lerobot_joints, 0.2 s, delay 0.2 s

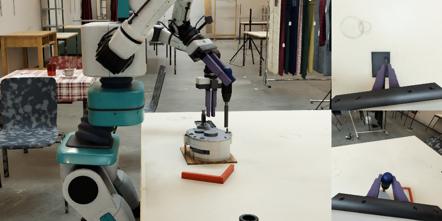R joints 140 13 -113 127 -88 88 133, 418 -125 279, 61 -36 -71, -50 -86 0, 34. L joints 108 68 -125 102 -87 71 133, 430 393 50, -1 0 -100, 98 21 -1, 11. Torso joints 313. Base. Camera 140 -1693 519, 4 98 -21, 100 -4 -1
{"right_j1.pos": 140.1, "right_j2.pos": 13.5, "right_j3.pos": -113.1, "right_j4.pos": 127.1, "right_j5.pos": -87.7, "right_j6.pos": 87.6, "right_j7.pos": 133.4, "right_grip.pos": 27, "left_j1.pos": 108.1, "left_j2.pos": 67.8, "left_j3.pos": -125.5, "left_j4.pos": 101.6, "left_j5.pos": -86.8, "left_j6.pos": 70.7, "left_j7.pos": 133.1, "left_grip.pos": 8, "t1.pos": 313.4, "forward.pos": 0.0, "left.pos": 0.0, "turn_left.pos": 0.0}

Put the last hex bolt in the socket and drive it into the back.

{"right_j1.pos": 140.5, "right_j2.pos": 13.5, "right_j3.pos": -113.0, "right_j4.pos": 127.0, "right_j5.pos": -87.3, "right_j6.pos": 87.6, "right_j7.pos": 133.2, "right_grip.pos": 19, "left_j1.pos": 104.6, "left_j2.pos": 68.8, "left_j3.pos": -125.2, "left_j4.pos": 100.3, "left_j5.pos": -88.5, "left_j6.pos": 68.2, "left_j7.pos": 131.5, "left_grip.pos": 8, "t1.pos": 312.0, "forward.pos": 0.1, "left.pos": 0.0, "turn_left.pos": 0.0}
